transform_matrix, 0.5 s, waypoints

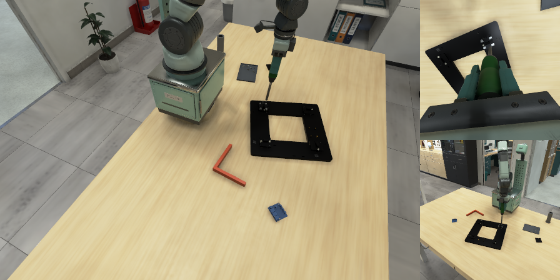R 300 126 229, -1 0 -100, -16 99 0, 34. Camera 394 -654 743, -26 55 -79, 91 42 -1
matrix: -0.988 -0.155 -0.013 0.300 -0.155 0.988 0.000 0.126 0.013 0.002 -1.000 0.229; gripper: 0.034

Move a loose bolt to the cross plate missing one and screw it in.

matrix: -0.987 -0.162 -0.018 0.284 -0.162 0.987 -0.001 0.133 0.018 0.002 -1.000 0.213; gripper: 0.000
